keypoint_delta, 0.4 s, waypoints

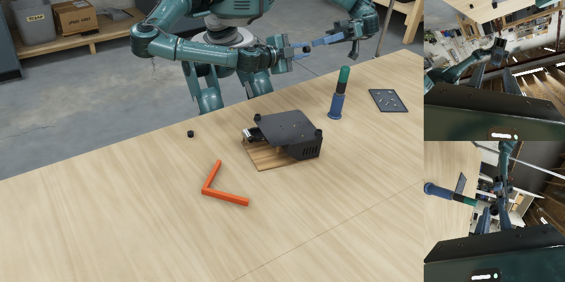R 282 539 1119, 86 10 50, -18 -86 48, 20. L 343 534 1166, -86 7 -50, 41 -50 -77, 40. Base. Camera 794, 0 63 78, 100 0 0

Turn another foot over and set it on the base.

R483490443467570492485607480 L541466523508585506527580516 B500500500
